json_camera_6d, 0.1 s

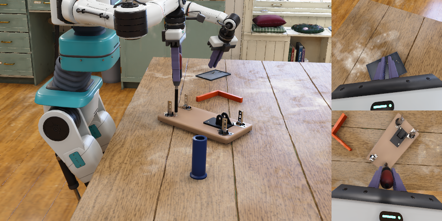R 40 -118 1534, 5 94 35, -19 35 -92, 33. L 224 -219 2135, -25 64 72, 88 -16 45, 11. Base. Camera 619, 1 -93 -36
{"right": {"position": [0.040, -0.118, 1.534], "rotation": [0.980, 0.024, -0.196, -0.192, 0.353, -0.916], "gripper": 0.033}, "left": {"position": [0.224, -0.219, 2.135], "rotation": [-0.401, -0.749, 0.528, 0.881, -0.158, 0.446], "gripper": 0.011}, "base": [0.000, 0.000, 0.000]}

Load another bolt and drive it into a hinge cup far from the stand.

{"right": {"position": [0.039, -0.118, 1.533], "rotation": [0.980, 0.029, -0.195, -0.192, 0.356, -0.914], "gripper": 0.000}, "left": {"position": [0.224, -0.219, 2.135], "rotation": [-0.401, -0.749, 0.528, 0.881, -0.158, 0.446], "gripper": 0.011}, "base": [0.000, 0.000, 0.000]}
